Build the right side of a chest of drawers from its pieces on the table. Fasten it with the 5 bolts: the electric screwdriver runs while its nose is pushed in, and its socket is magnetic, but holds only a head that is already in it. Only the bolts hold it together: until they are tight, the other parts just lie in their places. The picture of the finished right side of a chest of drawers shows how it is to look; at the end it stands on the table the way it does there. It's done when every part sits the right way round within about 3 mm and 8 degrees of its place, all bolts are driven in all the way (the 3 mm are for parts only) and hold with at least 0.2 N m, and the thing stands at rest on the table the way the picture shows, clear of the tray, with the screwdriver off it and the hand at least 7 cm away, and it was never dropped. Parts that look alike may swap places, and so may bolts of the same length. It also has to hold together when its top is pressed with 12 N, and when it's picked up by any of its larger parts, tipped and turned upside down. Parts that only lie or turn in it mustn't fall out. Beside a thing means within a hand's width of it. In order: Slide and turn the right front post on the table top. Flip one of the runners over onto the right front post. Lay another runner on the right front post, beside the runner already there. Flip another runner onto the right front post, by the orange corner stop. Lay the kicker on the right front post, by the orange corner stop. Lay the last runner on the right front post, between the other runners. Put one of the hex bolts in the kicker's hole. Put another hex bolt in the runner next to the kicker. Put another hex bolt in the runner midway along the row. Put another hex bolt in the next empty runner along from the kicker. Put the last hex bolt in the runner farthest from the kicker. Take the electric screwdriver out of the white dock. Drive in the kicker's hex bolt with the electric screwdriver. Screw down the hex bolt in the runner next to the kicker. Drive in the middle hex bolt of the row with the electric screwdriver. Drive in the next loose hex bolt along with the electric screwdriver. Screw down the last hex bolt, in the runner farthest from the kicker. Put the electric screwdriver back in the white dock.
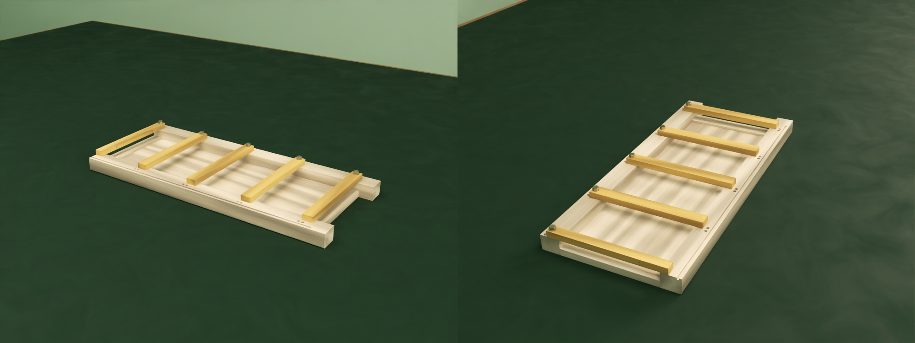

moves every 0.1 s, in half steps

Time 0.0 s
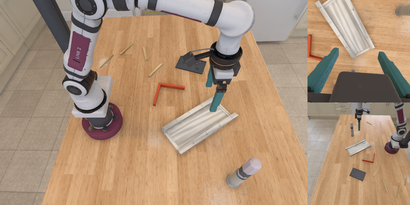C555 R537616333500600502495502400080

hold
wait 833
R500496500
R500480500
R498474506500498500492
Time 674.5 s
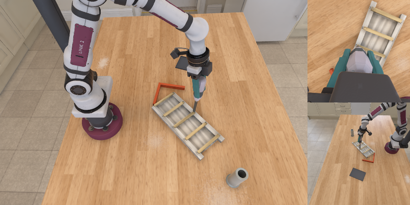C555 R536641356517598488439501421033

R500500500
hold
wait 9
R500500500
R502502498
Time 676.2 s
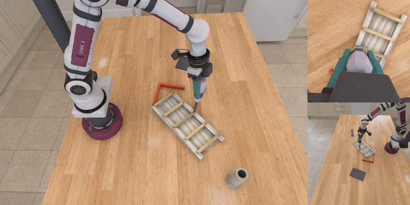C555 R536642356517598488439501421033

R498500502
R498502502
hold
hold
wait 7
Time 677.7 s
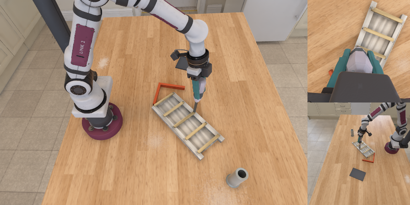C555 R536643356518598488439501421033

R498508502
R498508500
hold
R498508502
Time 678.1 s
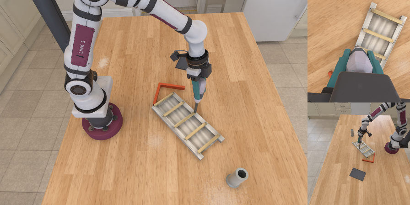C555 R536643356519597487439501421033

hold
hold
hold
R496508502
hold
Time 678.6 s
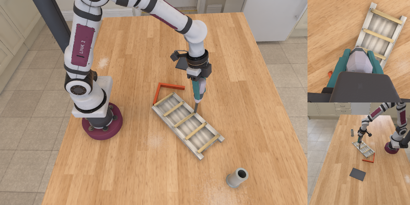C555 R536643356519597486439501421033

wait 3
R496508502
hold
hold
R496508504
hold
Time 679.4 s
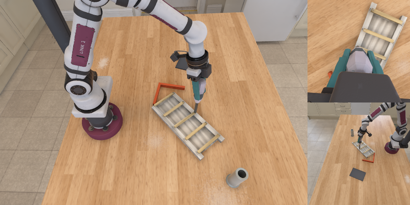C555 R536644356519597487439501421033

R496510504
hold
hold
hold
R494510502
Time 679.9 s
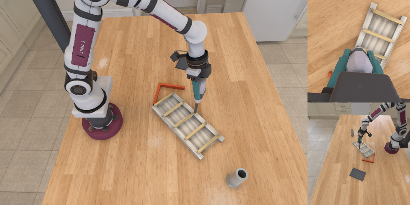C555 R537644356519597486439501421033

hold
hold
hold
R496512502
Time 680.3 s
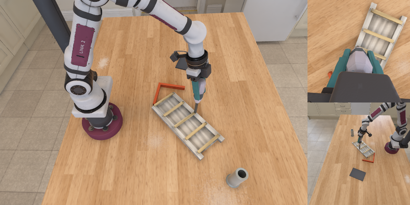C555 R536644356519597486439501421033

hold
hold
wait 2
R494512504
hold
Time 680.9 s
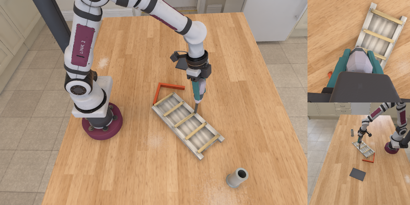C555 R536644356519597486439501421033

hold
hold
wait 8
R494508504
R494504504
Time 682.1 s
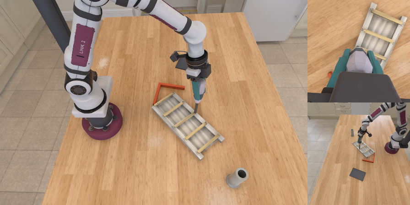C555 R536644356520597486439501421033

R494498504
R496496504
R496494504
R496494502
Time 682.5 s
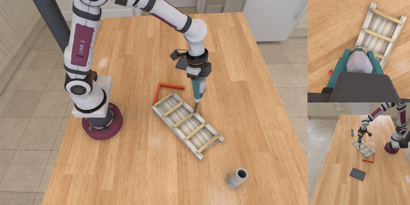C555 R536642356518597487439501421033

R498492500
R500490500
R502480500
R500472500
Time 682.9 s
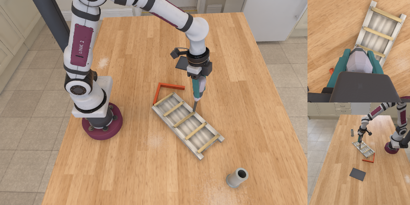C555 R536640356517598489439501421033

R500468502
R500470502
R500480502
hold
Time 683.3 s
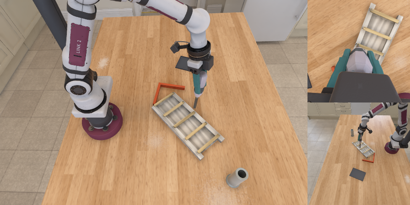C555 R536635357517598489439501421033

hold
hold
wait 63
R502504498
R504518498
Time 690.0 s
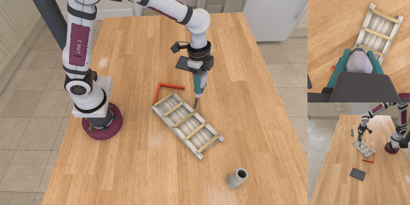C555 R536636357517598489439501421033

R504528498
R502526500
R500518500
hold
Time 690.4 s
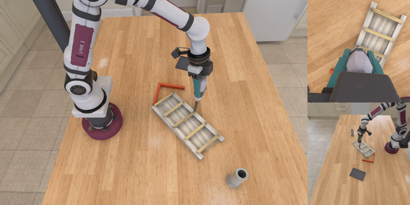C555 R537641356517598488439501421033

hold
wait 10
R500500500
R500502498
R498504498
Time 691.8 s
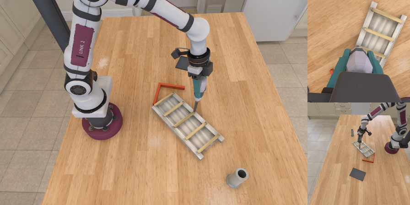C555 R537641356517598488439501421033

hold
R500502500
R500500500
R498500502
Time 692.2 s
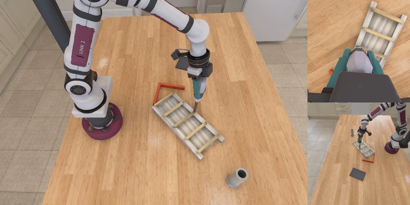C555 R536642356517598488439501421033

R498502502
hold
hold
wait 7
R498500502
